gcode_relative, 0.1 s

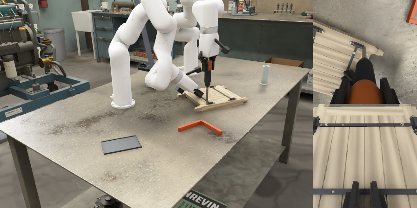R 374 -96 58, 39 65 -66, 86 -51 0, 14. L 457 -149 227, 3 -2 -100, -15 -99 1, 37. Camera 1088 -1303 596, -58 71 -39, 78 62 -3

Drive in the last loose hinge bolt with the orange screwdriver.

T1 G91 G1 X0.0 Y0.0 Z0.0 A0.0 B0.0 C0.0 S14.3
T2 G91 G1 X0.0 Y0.0 Z0.0 A0.0 B0.0 C0.0 S0.0
